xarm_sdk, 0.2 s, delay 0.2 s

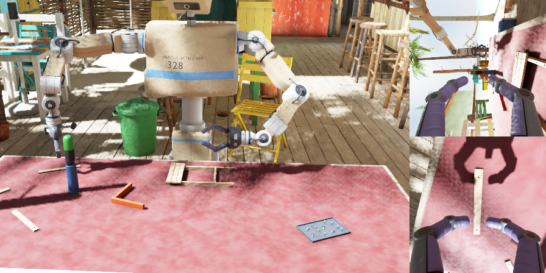R 345 -533 66, -1 0 -100, 91 41 -1, 25, tips 0 -21 130, 0 20 130. L 319 80 156, 0 -100 -1, 0 1 -100, 34, tips 0 26 146, 0 -25 146. Base. Camera 1978 175 828, -93 -5 -37, -6 100 0
right.set_servo_cartesian([344.6, -533.2, 65.6, -179.3, -0.2, 114.4])
right.set_gripper_position(168)
right.move_thumb(0.0, -21.0, 130.0)
right.move_index(0.0, 20.5, 130.2)
left.set_servo_cartesian([319.2, 80.1, 155.9, -90.5, 0.0, -179.9])
left.set_gripper_position(230)
left.move_thumb(0.0, 26.1, 146.1)
left.move_index(0.0, -24.7, 146.4)
base.move(0.0, 0.0, 0.0)

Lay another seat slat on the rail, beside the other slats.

right.set_servo_cartesian([345.0, -532.7, 41.5, -179.7, 0.0, 114.7])
right.set_gripper_position(167)
right.move_index(0.0, 20.4, 130.3)
left.set_servo_cartesian([319.6, 79.8, 155.4, -90.4, -0.2, -179.9])
left.set_gripper_position(241)
left.move_thumb(0.0, 26.5, 146.2)
left.move_index(0.0, -25.9, 146.6)
base.move(0.0, -0.1, 0.0)
